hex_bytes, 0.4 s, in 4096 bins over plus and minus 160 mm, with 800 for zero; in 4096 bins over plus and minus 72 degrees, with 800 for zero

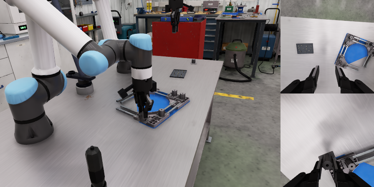R -7 427 723, -1 100 -1, -46 0 89, 25. L 184 183 1190, 0 100 -1, -36 -1 -93, 41. Camera 1283, -2 43 90, 100 4 0

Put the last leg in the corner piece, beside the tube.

56095D89E800800800D5988135880380280267183B
